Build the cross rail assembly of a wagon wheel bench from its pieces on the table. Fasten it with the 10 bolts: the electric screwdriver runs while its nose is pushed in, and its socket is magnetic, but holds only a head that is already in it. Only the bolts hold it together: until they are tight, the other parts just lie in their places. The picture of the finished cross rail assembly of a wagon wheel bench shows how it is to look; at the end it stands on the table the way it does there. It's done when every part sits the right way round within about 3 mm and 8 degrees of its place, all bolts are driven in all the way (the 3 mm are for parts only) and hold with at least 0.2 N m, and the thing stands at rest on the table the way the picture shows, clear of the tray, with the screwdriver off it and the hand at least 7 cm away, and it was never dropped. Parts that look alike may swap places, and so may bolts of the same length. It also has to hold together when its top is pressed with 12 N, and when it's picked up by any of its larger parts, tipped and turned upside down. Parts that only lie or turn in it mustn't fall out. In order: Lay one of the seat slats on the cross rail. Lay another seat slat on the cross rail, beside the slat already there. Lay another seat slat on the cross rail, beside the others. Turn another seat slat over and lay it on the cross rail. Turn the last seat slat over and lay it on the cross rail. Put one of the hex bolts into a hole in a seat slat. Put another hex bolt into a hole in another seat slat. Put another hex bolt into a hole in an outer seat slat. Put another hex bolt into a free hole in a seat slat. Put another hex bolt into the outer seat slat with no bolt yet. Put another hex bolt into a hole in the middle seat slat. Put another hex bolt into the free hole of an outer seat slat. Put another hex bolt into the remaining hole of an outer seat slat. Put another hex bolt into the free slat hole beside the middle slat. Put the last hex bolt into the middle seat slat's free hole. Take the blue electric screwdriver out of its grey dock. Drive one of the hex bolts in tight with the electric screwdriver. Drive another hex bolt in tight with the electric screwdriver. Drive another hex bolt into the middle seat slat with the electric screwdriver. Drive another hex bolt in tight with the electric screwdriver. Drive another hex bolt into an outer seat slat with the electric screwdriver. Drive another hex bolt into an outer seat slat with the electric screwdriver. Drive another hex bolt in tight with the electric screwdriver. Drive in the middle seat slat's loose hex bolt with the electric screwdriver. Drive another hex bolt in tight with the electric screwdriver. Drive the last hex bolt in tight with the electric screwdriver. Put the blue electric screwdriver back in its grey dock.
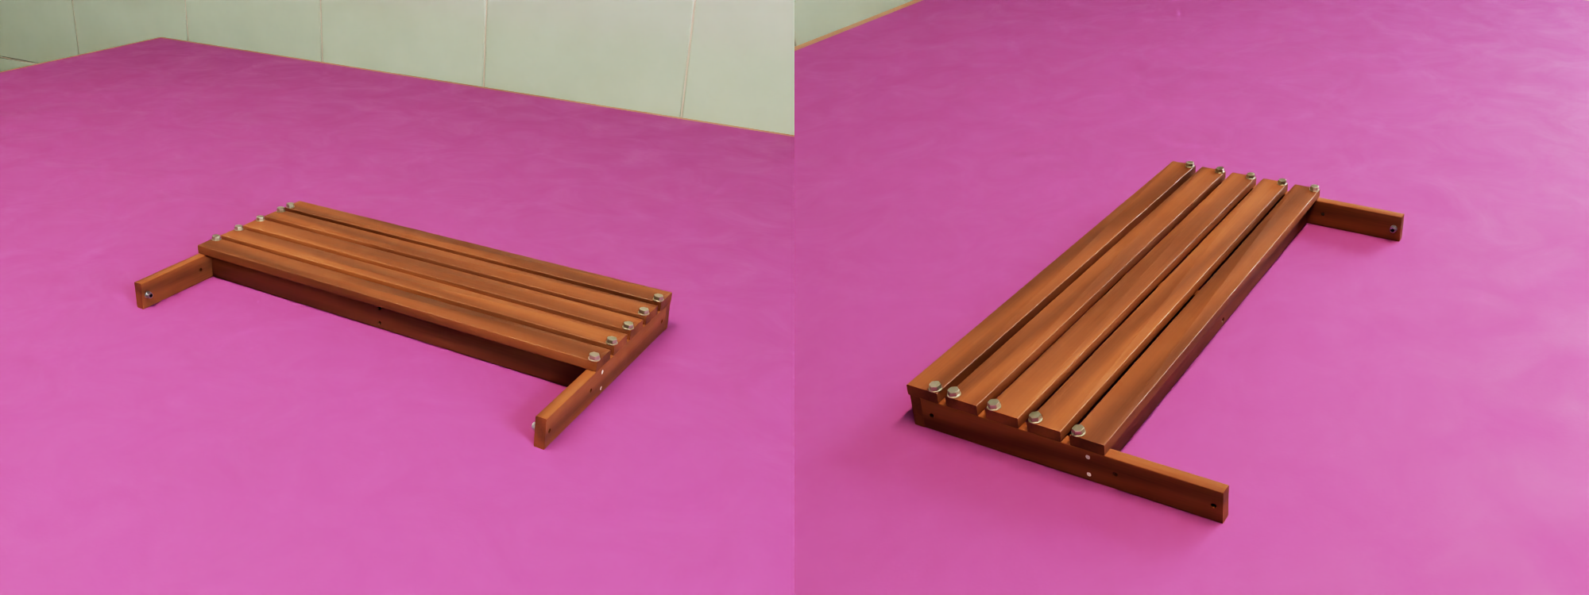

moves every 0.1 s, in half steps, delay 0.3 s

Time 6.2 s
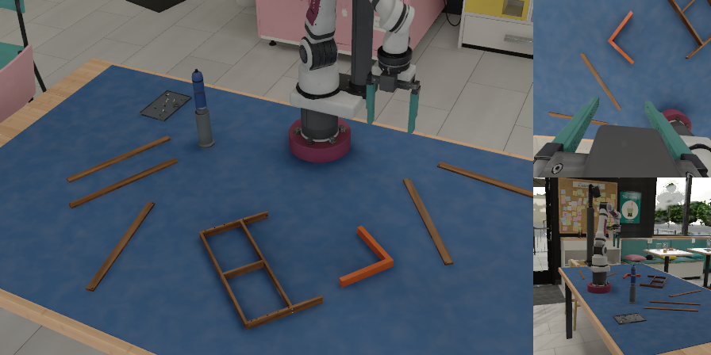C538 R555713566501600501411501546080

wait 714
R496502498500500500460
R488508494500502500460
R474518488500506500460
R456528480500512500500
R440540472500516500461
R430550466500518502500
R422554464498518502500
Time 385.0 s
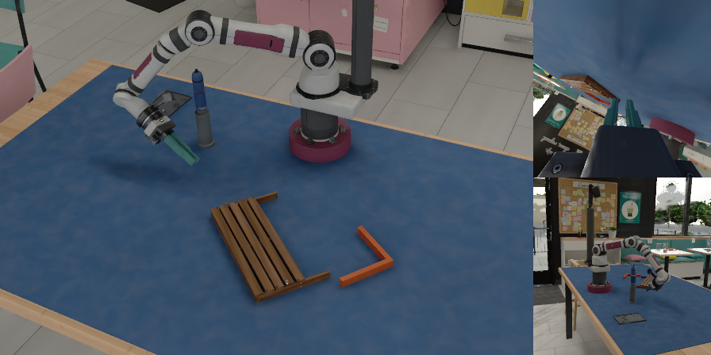C538 R435768621569558456524539589012

R461508610498460538500
R463508610496460536500
R465508610496460536500
R465506610498460538500
R467506610498460538500
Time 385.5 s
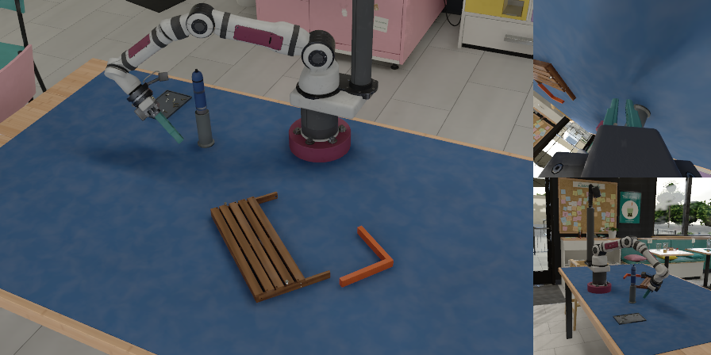C538 R423771652556580477474543586012

R471506610498462538500
R473504610498462538500
R475504610498462538500
R475504610496462536500
R479504610498462536500
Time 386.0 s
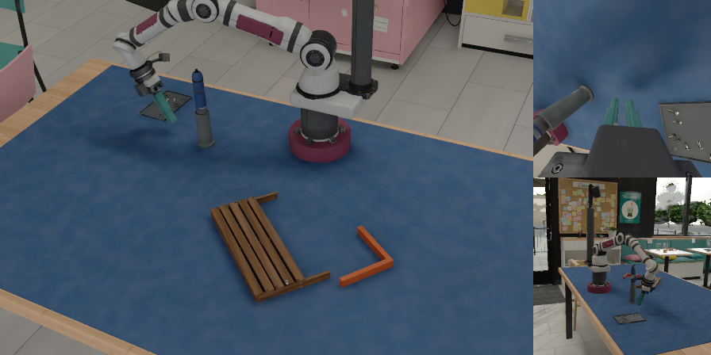C538 R414772681532594489434531569012

R480504606498464536500
R484506594498468532500
R488514574500474526500
R490518550500482518500
R494520526500490510500
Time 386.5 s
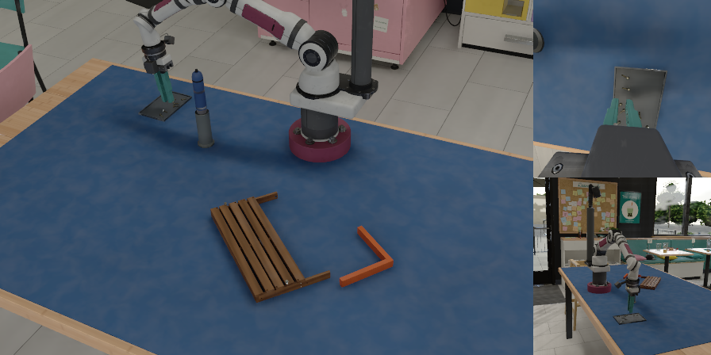C538 R409773706507599491411511545012

R496514510
R498508504
hold
hold
hold
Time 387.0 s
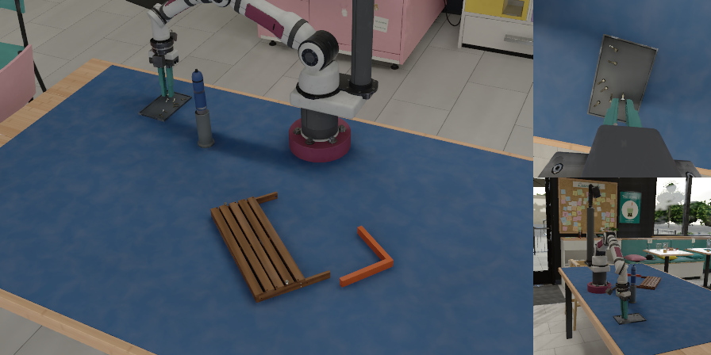C538 R407777716498600490406501534012

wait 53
R500504500
R500508500500502500500
R500510500
R500510500500500500488
R500508500
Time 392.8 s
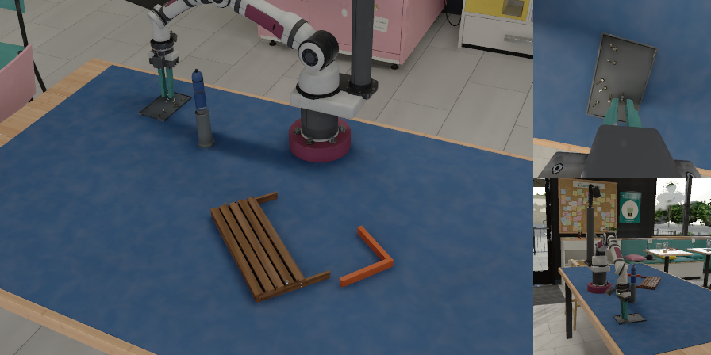C538 R407778716497600491406501535012

hold
hold
hold
hold
hold
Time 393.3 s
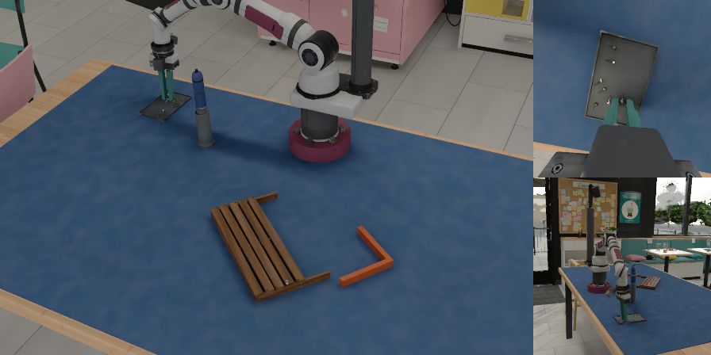C538 R407780716497600491406501535006

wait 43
R500492500
R500480498
R500470494502498500500
R500464486502496500500
R500470468504488498500
R500484444508480496500
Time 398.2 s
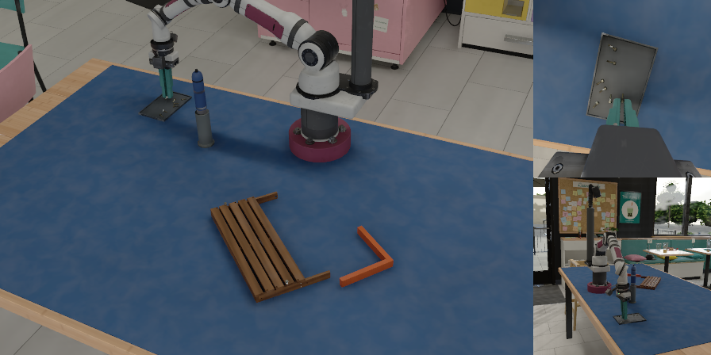C538 R407776715497600491406500534006

R502492422514472496500
R502494404516468496500
R506494396518464496500
R510494396518462496500
R512494396518462498500
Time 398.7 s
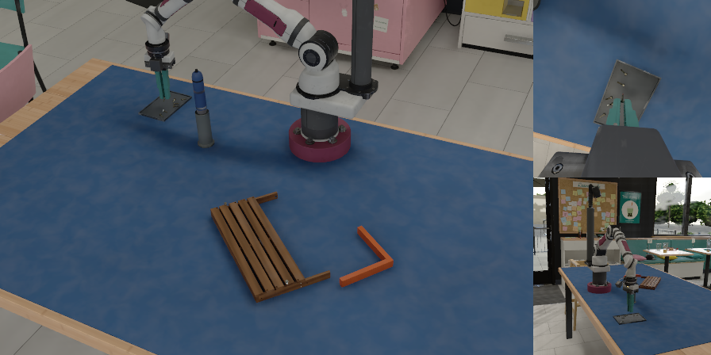C538 R407772699500600502401499515006

R516494394518462500500
R520496394516464502500
R522496394516464504500
R524496396516462504500
R526494398516462504500
